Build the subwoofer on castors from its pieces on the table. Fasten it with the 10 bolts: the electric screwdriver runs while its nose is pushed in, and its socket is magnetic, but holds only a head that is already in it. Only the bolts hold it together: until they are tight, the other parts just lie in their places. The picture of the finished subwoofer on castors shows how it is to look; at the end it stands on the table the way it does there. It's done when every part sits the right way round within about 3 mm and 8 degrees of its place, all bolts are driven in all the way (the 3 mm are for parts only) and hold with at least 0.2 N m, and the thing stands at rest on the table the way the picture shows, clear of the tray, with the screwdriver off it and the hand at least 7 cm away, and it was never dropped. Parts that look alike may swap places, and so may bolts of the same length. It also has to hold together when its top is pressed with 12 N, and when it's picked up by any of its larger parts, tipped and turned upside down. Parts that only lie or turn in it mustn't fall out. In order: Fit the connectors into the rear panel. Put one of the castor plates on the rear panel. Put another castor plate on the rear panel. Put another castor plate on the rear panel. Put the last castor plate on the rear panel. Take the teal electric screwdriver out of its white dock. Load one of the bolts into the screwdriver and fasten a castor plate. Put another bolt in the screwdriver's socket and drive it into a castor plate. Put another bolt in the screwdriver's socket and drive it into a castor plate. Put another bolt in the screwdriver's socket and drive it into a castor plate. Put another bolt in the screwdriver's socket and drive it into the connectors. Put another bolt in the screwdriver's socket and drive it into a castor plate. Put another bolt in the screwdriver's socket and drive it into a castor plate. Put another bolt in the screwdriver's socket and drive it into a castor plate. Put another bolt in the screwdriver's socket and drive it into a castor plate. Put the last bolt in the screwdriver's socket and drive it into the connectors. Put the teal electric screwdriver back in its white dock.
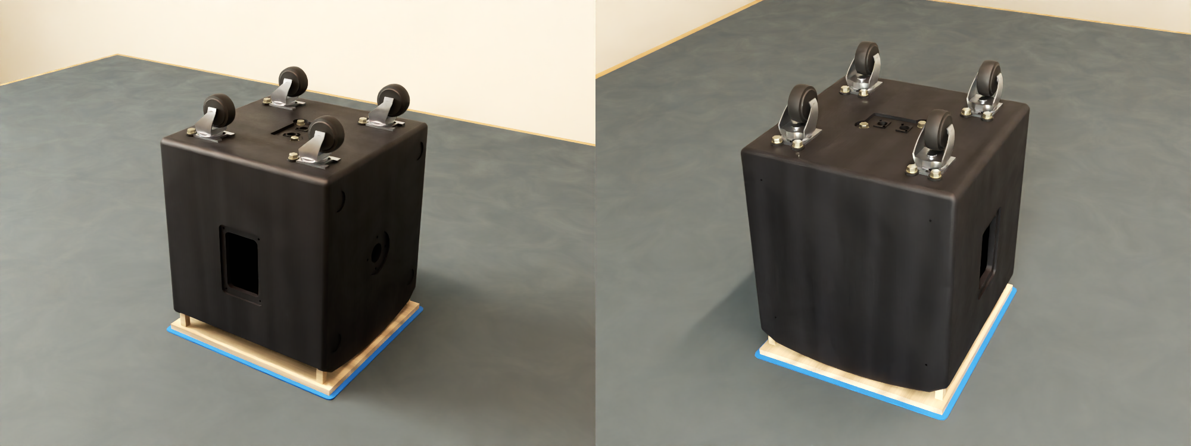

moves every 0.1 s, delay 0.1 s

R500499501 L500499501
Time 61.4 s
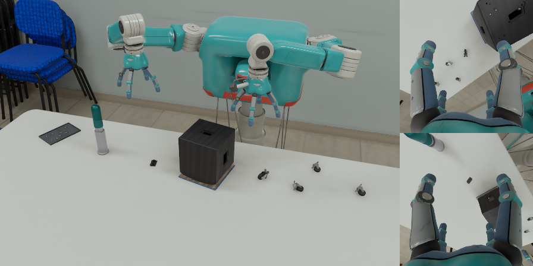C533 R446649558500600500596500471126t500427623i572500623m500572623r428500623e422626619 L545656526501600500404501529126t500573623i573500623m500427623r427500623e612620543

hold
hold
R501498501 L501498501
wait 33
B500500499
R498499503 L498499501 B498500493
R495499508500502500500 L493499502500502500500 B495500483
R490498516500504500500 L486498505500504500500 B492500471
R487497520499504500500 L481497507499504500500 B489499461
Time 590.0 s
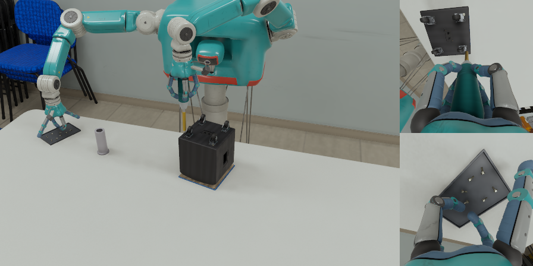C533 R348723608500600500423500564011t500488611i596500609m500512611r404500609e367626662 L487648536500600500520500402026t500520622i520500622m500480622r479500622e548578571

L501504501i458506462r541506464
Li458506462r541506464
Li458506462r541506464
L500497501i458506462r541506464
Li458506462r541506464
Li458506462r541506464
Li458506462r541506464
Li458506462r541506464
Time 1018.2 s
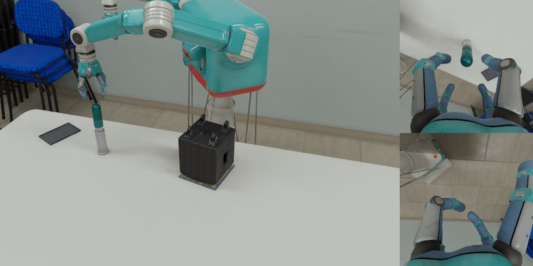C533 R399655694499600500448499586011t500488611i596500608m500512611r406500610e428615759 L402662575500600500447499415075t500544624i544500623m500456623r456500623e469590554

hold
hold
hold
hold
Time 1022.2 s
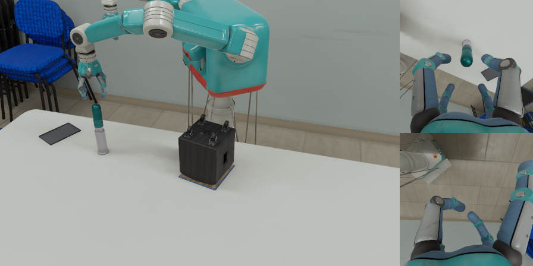C533 R399655694499600500448499586011t500488611i596500608m500512611r406500610e428615759 L402662575500600500447499415075t500544624i544500623m500456623r456500623e469590554

hold
hold
hold
hold
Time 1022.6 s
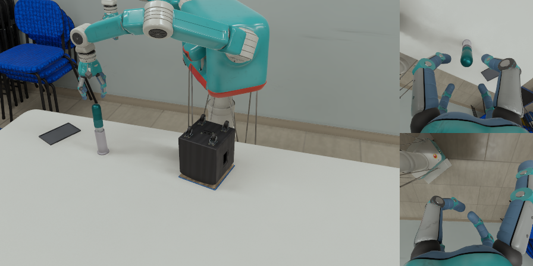C533 R399655694499600500448499586011t500488611i596500608m500512611r406500610e428615759 L402662575500600500447499415075t500544624i544500623m500456623r456500623e469590554

done
